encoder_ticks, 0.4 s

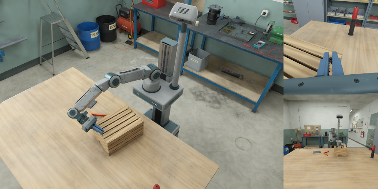R joints 15 72 16 43 50 99 56, 703 91 209, -25 92 -31, 95 30 11, 6. Torso joints 507. Base. Camera 1187 840 1351, -56 -47 -68, -66 75 2
2215,2864,2228,2534,2612,3172,2681,6,507,0,0,2048

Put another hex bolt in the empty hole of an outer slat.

2187,2918,2244,2494,2652,3160,2775,0,507,0,0,2048
